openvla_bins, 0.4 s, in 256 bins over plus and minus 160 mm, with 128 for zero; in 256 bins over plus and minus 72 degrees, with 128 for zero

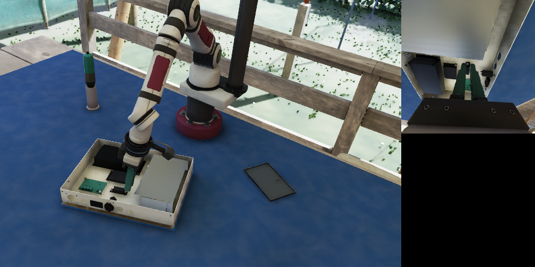R -196 139 994, -26 74 62, -20 59 -78, 9. Camera 768, 9 -81 -58

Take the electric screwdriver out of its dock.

103 106 131 131 137 137 67
